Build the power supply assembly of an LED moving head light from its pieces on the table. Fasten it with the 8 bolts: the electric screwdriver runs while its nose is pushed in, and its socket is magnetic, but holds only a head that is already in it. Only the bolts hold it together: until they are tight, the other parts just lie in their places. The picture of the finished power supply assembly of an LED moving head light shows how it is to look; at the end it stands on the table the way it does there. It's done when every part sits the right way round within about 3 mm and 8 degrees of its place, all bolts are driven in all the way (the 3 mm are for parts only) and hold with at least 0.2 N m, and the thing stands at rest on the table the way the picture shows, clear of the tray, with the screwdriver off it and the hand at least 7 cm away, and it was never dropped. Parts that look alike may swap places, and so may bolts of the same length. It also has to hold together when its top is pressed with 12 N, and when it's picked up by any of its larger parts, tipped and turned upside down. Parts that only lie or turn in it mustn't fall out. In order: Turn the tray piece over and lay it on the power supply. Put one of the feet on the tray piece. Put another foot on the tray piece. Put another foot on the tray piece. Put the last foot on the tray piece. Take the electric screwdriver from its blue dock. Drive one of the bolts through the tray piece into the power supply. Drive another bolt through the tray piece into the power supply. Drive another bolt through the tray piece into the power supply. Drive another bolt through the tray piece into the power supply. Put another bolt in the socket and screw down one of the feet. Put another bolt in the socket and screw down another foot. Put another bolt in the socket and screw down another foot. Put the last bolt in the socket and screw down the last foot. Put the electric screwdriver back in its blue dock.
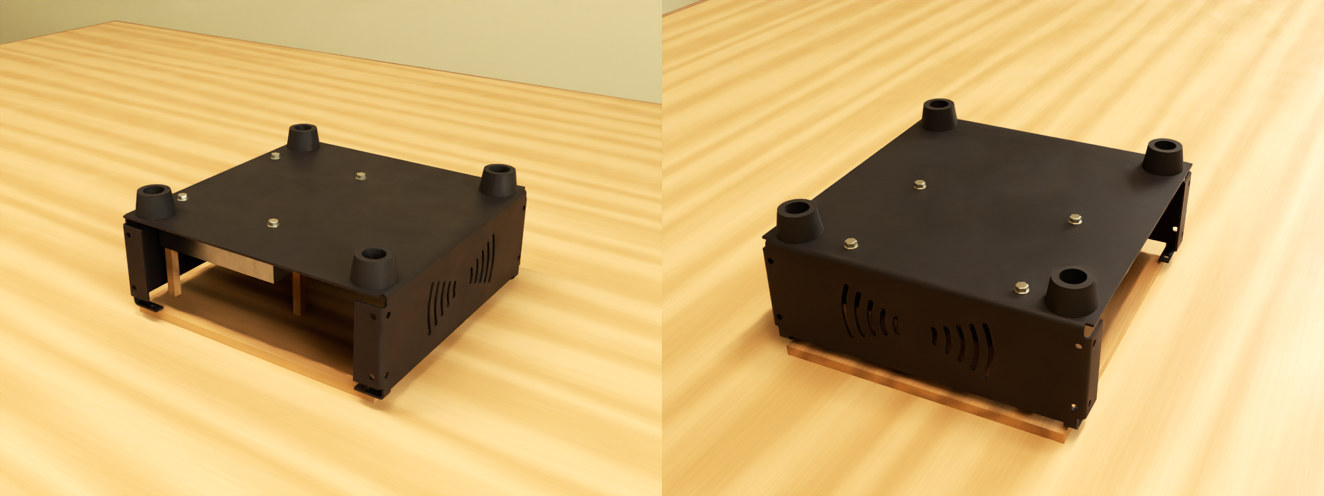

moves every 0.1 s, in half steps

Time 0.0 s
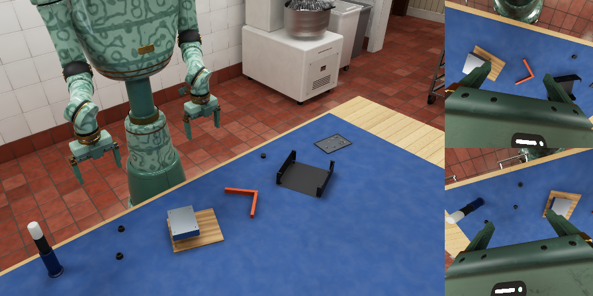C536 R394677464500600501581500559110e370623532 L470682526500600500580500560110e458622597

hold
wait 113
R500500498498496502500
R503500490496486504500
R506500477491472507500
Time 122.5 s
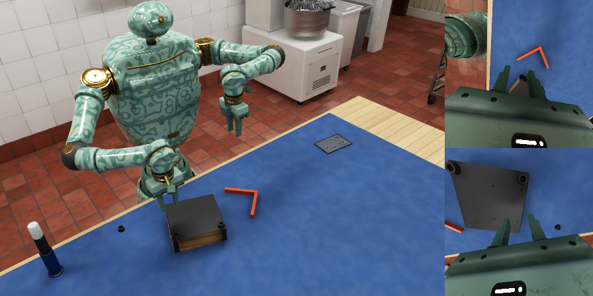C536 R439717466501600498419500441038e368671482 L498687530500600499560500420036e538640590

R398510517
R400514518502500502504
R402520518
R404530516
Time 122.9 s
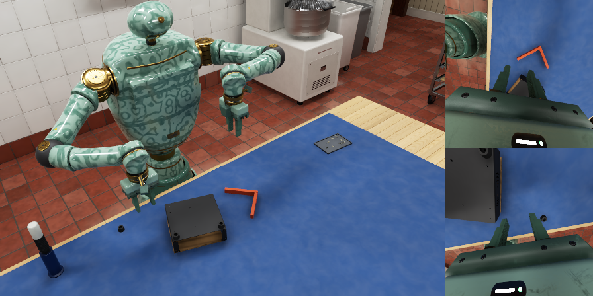C536 R418720470501600499419500441044e347670486 L498687530500600499560500420036e538640590

R406540514502500500500
R410548515
R418554514
R432558513
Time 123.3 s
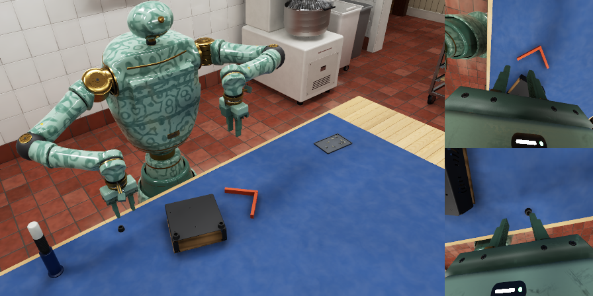C536 R399730473501600500419500441044e330667494 L498687530500600499560500420036e538640590

R453558509
R471552505
R488538503
R496524502
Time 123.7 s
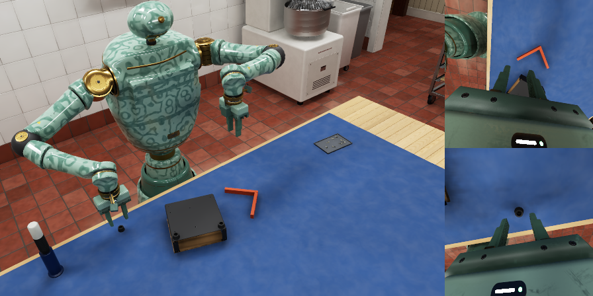C536 R392741474500600500419500441044e326668497 L498687530500600500560500420036e538640590

hold
hold
hold
R500500500
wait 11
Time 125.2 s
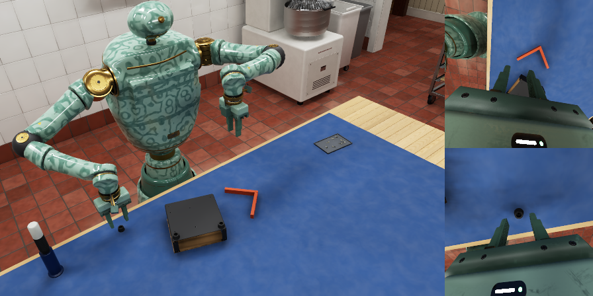C536 R392742474500600500419500441044e326668497 L498687530500600500560500420036e538640590

R502504500
R502510500
R500520500
R500528500500500500493
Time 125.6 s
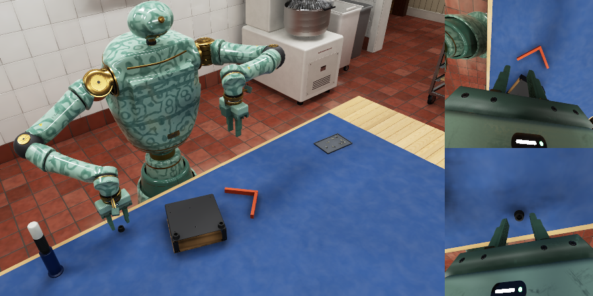C536 R393745474500600500419500441044e327670497 L498687530500600499560500420036e538640590

R500530500
R500526500
hold
hold
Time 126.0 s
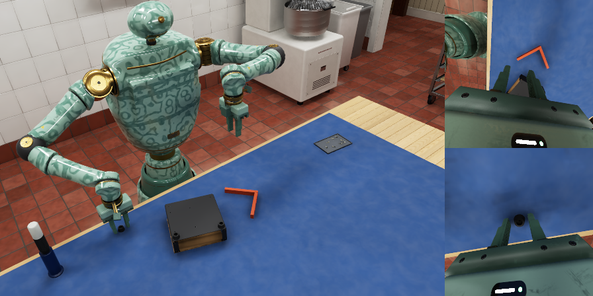C536 R393750474500600500419500441037e328672497 L498687530500600500560500420036e538640590

R498500502500500500462
hold
hold
hold
hold
hold
hold
hold
hold
hold
hold
R500500500
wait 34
R500496500
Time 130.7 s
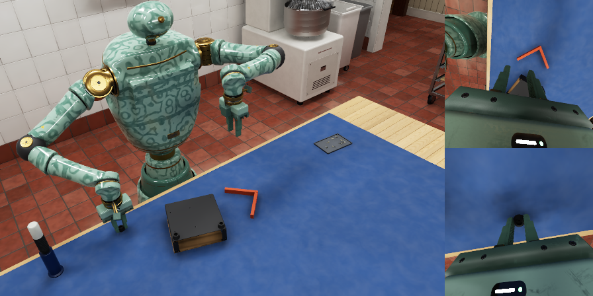C536 R393750474500600500419500441021e328672497 L498687530500600499560500420036e538640590

R500486500
R504470502
R512454503
R529444507
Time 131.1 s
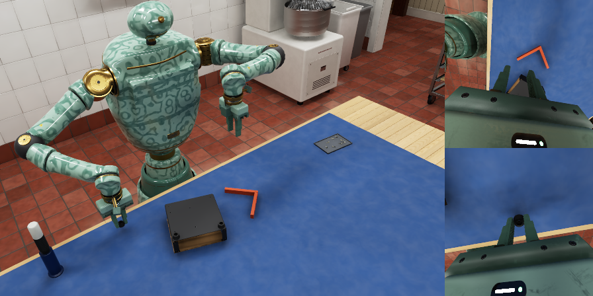C536 R394743474500600500419500441021e327670497 L498687530500600499560500420036e538640590

R553440512
R573440516
R584444519
R588448521
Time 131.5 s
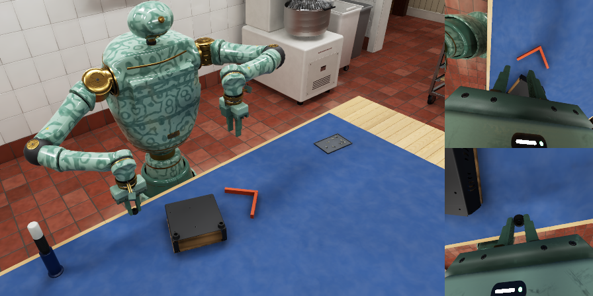C536 R410730478500600500419500441021e337672491 L498687530500600500560500420036e538640590

R592448524
R592450522
R590454520
R580466521
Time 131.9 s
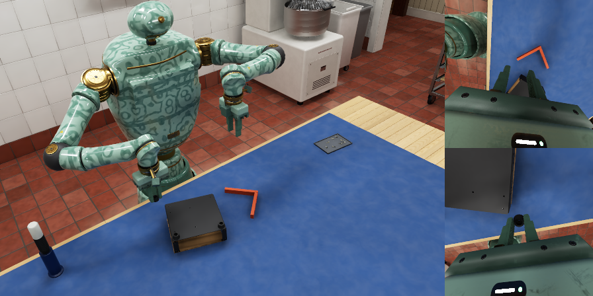C536 R429720482500600500419500441021e355673484 L498687530500600500560500420036e538640590

R567486517
R543504513
R519514506
R504514502
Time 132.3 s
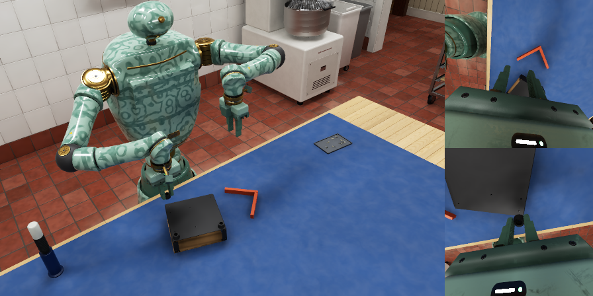C536 R437721484500600500419500441021e365674483 L498687530500600500560500420036e538640590

hold
hold
hold
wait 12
R500502500
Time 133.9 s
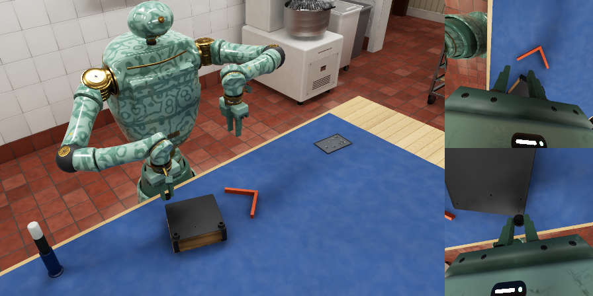C536 R437722484500600500419500441021e365674483 L498687530500600499560500420036e538640590

R500504500
R500510500
R500518500
R500526500
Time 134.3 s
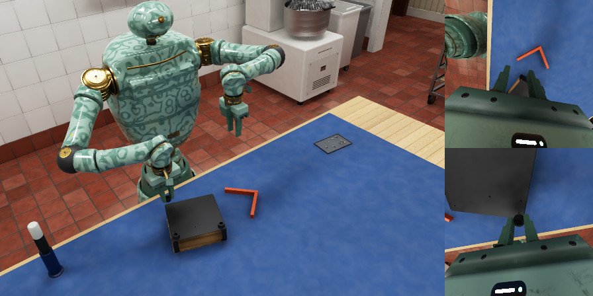C536 R437725484500600500419500441021e365676484 L498687530500600499560500420036e538640590

R500532500
R500534500
R500528500
R500516500
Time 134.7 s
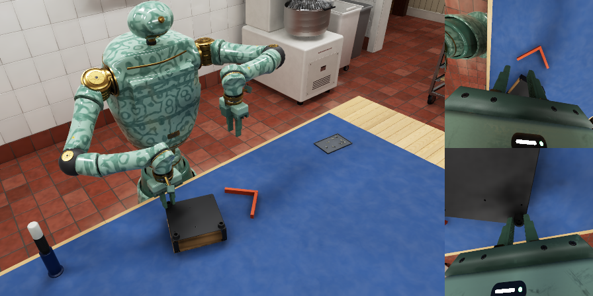C536 R437732483500600500419500441021e365680486 L498687530500600500560500420036e538640590

R500506500
hold
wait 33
R500500502500500500514
R500500502500500500512
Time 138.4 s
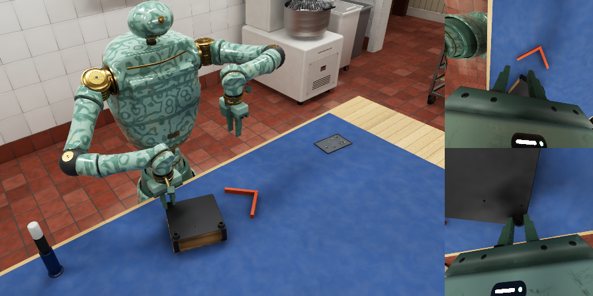C536 R437732483500600500419500441029e365680486 L498687530500600500560500420036e538640590

hold
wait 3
R500496500
R500490500
R500478500
